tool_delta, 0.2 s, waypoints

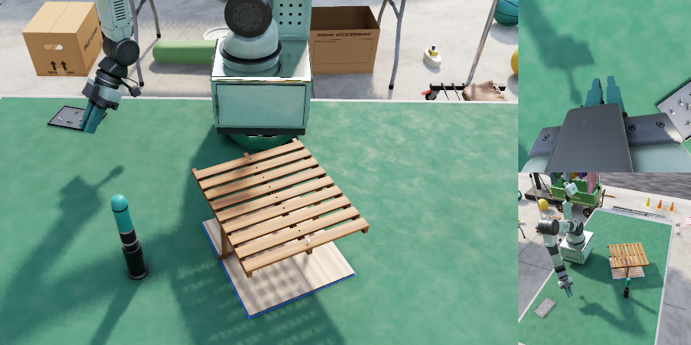R -453 805 1041, -44 77 -47, -73 0 68, 11. Camera 910, 0 68 73, 100 0 0

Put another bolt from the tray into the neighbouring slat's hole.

R475545497501502499500
